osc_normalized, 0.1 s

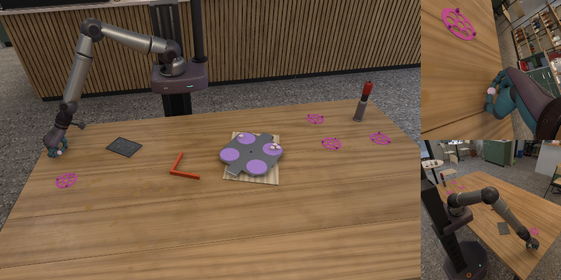R 361 -553 6, -13 -20 -97, 83 -56 0, 7, tips 18 31 106, 18 62 108, 6 44 67, -10 42 59, -22 41 54. Base. Camera 1453 87 877, -78 5 -62, 10 99 -4

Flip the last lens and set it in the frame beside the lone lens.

[0.003, 0.005, -0.001, 0.090, -0.061, -0.001, 0.94, 0.000, 0.000, 0.000, 0.000, 0.000, 0.000, 0.000, 0.000, 0.000, 0.000, 0.000, 0.000, 0.000, 0.000, 0.000, 0.000, 0.000, 0.000]
